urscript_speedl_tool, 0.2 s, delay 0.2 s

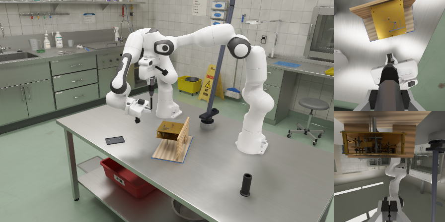R -86 646 1544, 96 16 -22, 22 1 97, 2. L -80 461 1543, 1 100 -1, -47 0 -88, 33. Camera 858, 1 39 92, 100 -3 0

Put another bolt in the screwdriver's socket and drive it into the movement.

speedl(in_tool([-0.011, 0.003, -0.001, 0.00, 0.03, 0.00]), a=5) # right
rq_move(254) # right
speedl(in_tool([0.000, 0.000, 0.000, 0.00, 0.00, 0.00]), a=5) # left
rq_move(255) # left
